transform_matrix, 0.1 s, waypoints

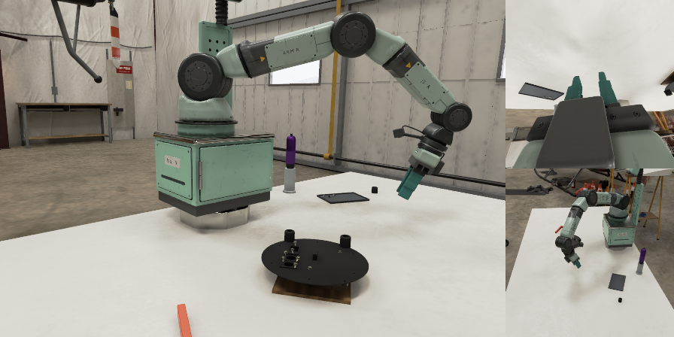R 358 359 854, -34 -22 -91, 54 -84 0, 33. Camera 806 -572 1091, -74 65 -19, 66 75 2
matrix: 0.772 0.538 -0.339 0.358 0.490 -0.843 -0.220 0.359 -0.405 0.004 -0.914 0.854; gripper: 0.033

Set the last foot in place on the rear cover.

matrix: 0.751 0.602 -0.272 0.337 0.567 -0.798 -0.203 0.405 -0.340 -0.002 -0.941 0.850
